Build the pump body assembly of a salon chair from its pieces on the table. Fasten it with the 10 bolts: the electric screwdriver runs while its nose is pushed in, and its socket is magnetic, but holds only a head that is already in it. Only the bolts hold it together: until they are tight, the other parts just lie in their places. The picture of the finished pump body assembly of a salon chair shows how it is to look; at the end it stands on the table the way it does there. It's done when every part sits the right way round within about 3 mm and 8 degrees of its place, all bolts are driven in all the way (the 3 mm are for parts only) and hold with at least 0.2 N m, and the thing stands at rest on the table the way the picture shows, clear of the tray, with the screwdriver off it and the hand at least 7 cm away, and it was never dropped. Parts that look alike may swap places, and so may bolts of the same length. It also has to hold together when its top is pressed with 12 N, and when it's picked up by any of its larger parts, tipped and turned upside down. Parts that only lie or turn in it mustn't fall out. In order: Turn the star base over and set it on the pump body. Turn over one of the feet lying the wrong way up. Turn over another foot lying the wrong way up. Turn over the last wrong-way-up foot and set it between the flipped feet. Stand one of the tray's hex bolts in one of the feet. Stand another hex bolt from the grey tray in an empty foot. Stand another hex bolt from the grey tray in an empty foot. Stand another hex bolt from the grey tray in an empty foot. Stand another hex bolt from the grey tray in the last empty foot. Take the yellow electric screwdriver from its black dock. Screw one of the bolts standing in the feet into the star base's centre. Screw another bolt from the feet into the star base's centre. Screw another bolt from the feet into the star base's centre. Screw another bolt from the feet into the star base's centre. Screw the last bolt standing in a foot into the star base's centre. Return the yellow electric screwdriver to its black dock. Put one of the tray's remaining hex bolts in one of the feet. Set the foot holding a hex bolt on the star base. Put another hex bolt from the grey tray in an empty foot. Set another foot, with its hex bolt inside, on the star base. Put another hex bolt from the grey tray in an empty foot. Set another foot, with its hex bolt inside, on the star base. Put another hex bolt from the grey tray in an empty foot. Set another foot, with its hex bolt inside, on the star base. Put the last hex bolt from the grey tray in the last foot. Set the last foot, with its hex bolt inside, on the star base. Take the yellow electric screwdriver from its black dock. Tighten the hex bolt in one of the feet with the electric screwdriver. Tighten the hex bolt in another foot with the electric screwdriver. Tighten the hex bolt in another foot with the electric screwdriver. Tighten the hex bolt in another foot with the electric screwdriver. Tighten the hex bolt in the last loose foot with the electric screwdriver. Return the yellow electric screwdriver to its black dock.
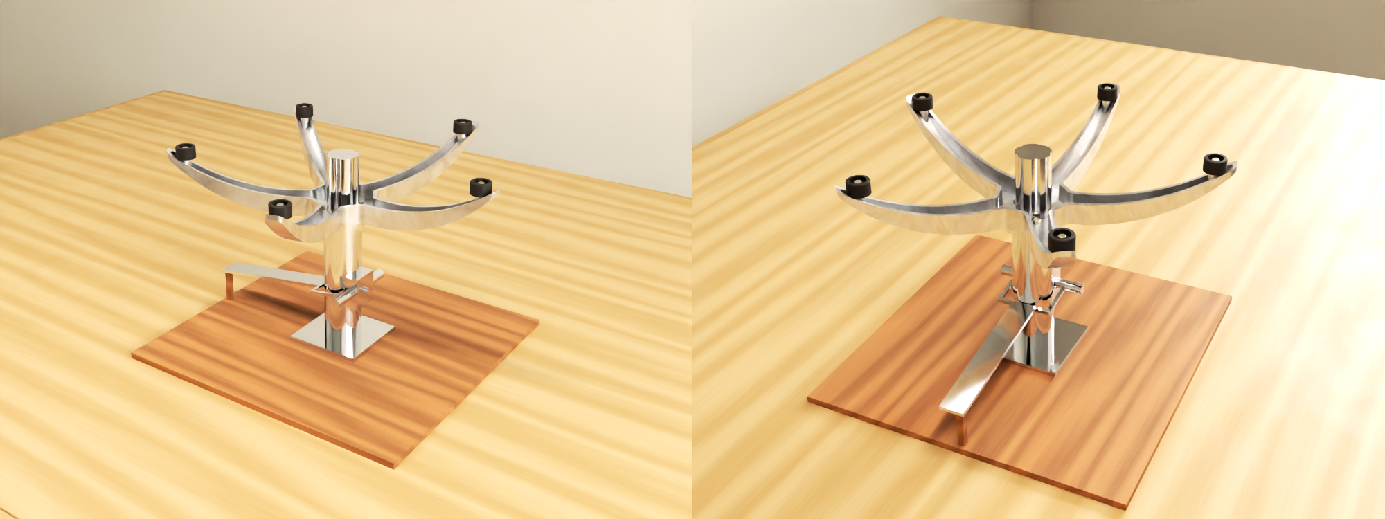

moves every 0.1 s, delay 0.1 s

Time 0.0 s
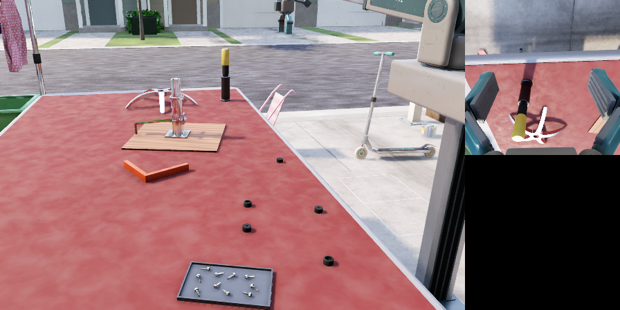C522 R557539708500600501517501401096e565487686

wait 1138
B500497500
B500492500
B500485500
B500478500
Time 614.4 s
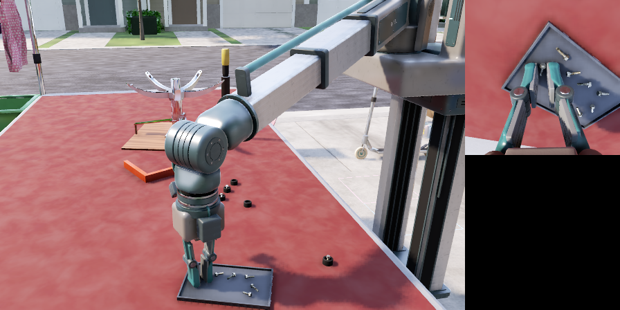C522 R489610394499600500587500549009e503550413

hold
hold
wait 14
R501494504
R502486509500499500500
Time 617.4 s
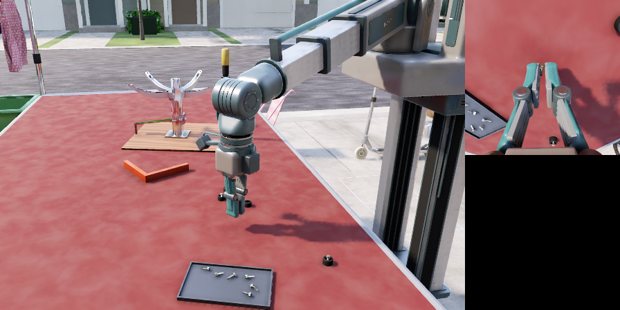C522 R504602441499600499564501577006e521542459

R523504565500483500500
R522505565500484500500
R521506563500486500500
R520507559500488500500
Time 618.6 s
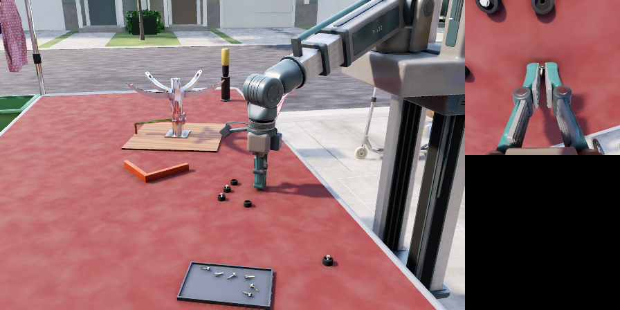C522 R519609485499600500535501594006e537546500

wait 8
R500501500
R500502500
R500503500
R500503500
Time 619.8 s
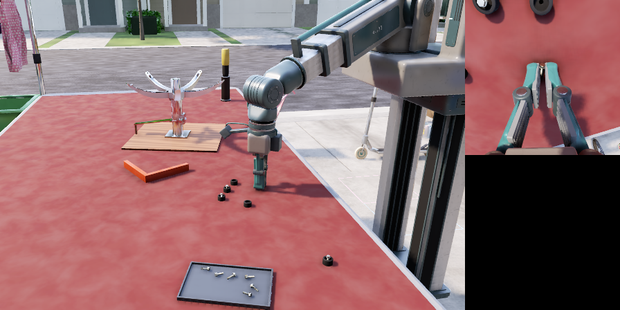C522 R519610485499600500535500594006e537547500

R500503500
hold
R500502501
R500500500
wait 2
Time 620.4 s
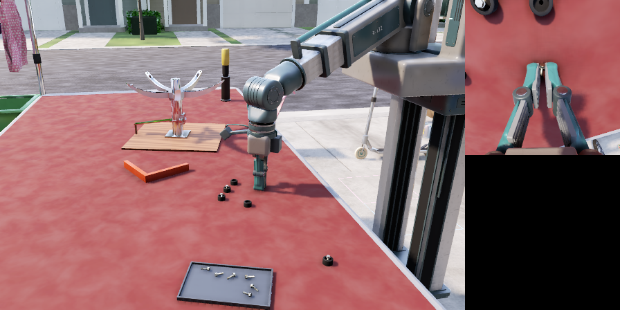C522 R519611485499600500535500594006e537547500

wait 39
R500500500500500500514
R500500500500500500506
hold
hold
hold
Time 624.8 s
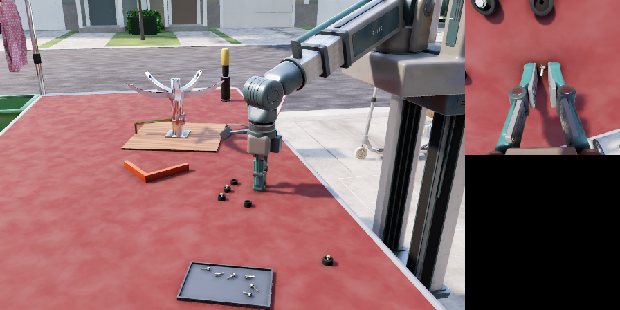C522 R519610485499600500535500594012e537547500

hold
R498499501
R494498503499500499500
R490497505
R487497505499500498500
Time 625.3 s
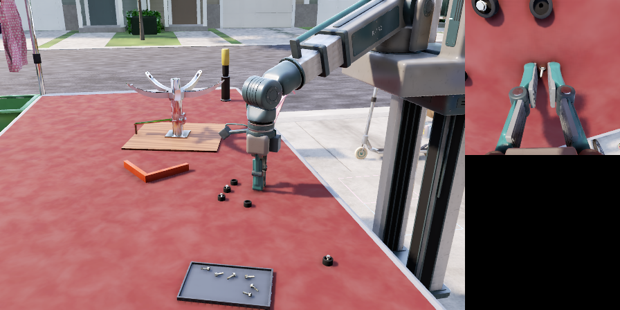C522 R517610486500600499535501594012e536547501

R488497505
hold
hold
R499500500
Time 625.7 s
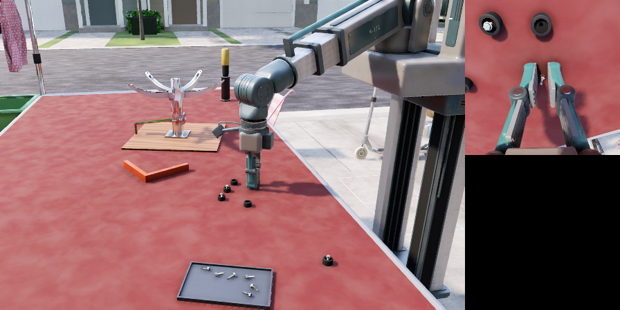C522 R514609487501600499535501594012e532547502

hold
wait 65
R500500501500505500500
R500500501500513500500
R500501502500517500500
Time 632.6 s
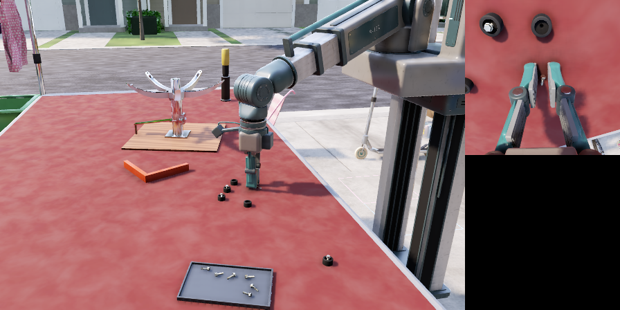C522 R514609487501600499536501593012e532547502

R500503501
R500504501500507500500
R500504500
R500503500500501500488
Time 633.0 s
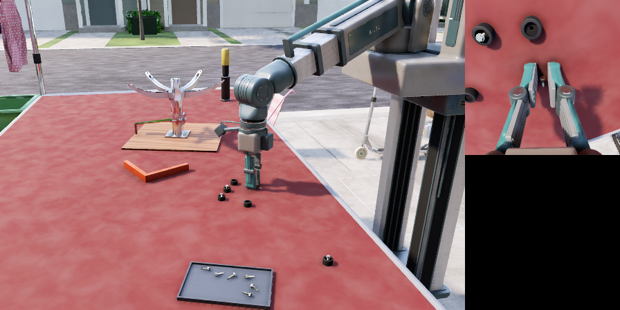C522 R514610488501600499549501587012e532547502

hold
hold
hold
hold
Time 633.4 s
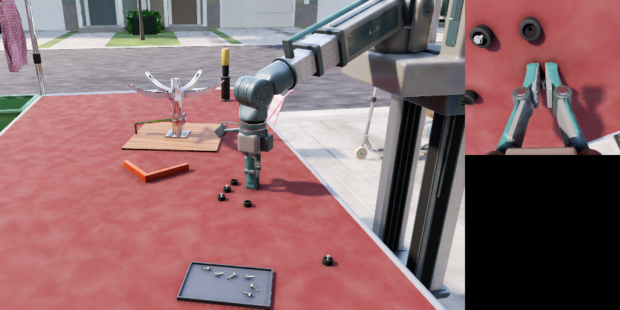C522 R514610488501600499550501587006e532548502

hold
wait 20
R499498500501500501500
R499491500505500504500
R498486501510500510500
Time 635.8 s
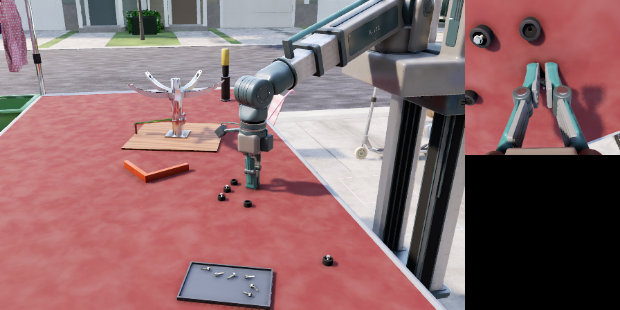C522 R514610488501600499550501587006e532548502

R498484501517499518500
R496485502522499525500
R495487502524498530500
R494487502523498533500
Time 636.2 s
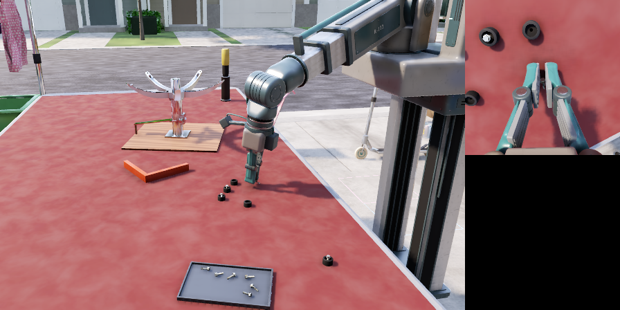C522 R514606488485598514550495587006e539545496

R494488502522496535500
R494489502520495536500
R494490501518493537500
R493491501515492538500
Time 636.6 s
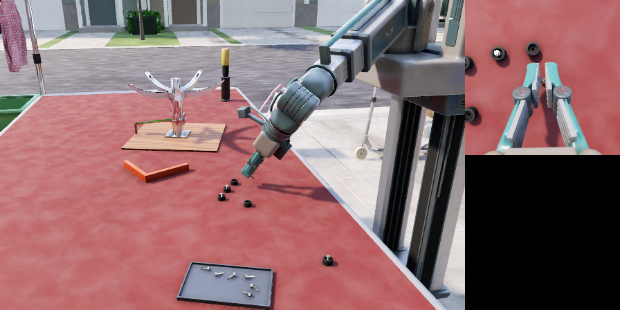C522 R512602488447577536549493587006e558553486

R492492501513490538500
R490495501511488537500
R488500502510488533500
R488505503507489527500
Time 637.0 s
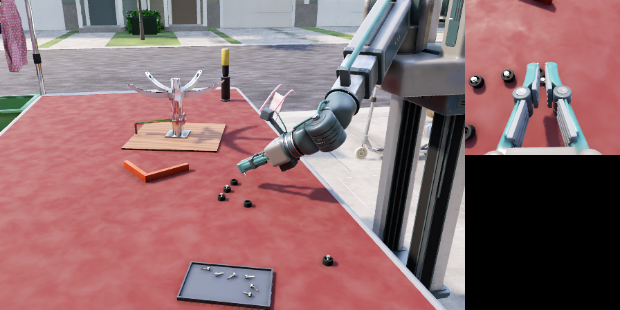C522 R510601489418543537541499591006e568567486

R488510504504492517500
R490511503
hold
R497504501
